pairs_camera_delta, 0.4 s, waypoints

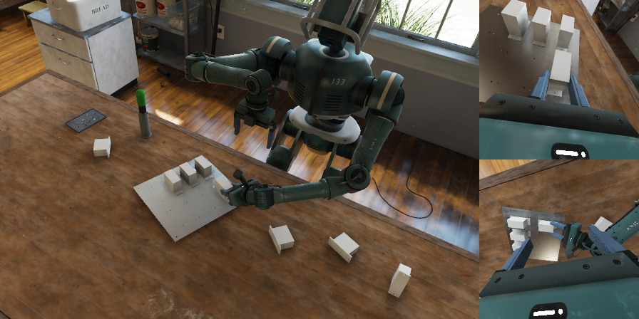R 44 -71 1277, -6 73 68, 86 39 -34, 110. L -38 106 1400, -54 -6 84, 78 -39 48, 37. Base. Camera 1091, 5 -73 -68

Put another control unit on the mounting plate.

R: position x=+0 y=+0 z=+0 | L: position x=+0 y=+1 z=+1 grip=+12 | base forward=+0 left=+0 turn_left=+0.0
